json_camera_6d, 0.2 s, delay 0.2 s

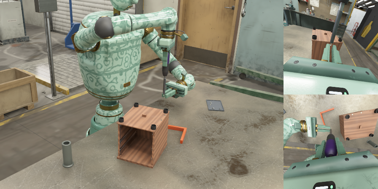R 115 -150 1408, -2 92 40, -34 37 -87, 31. L 119 4 1490, -64 34 -69, -77 -28 57, 8. Base. Camera 809, 3 -92 -40
{"right": {"position": [0.115, -0.150, 1.408], "rotation": [0.941, 0.155, -0.302, -0.339, 0.368, -0.866], "gripper": 0.031}, "left": {"position": [0.119, 0.004, 1.490], "rotation": [0.001, -0.898, -0.440, -0.770, -0.281, 0.573], "gripper": 0.008}, "base": [0.000, 0.000, 0.000]}

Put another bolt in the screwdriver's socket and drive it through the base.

{"right": {"position": [0.109, -0.144, 1.363], "rotation": [0.940, 0.157, -0.302, -0.340, 0.366, -0.867], "gripper": 0.021}, "left": {"position": [0.147, 0.000, 1.523], "rotation": [0.142, -0.769, -0.623, -0.764, -0.485, 0.425], "gripper": 0.009}, "base": [0.000, 0.000, 0.000]}
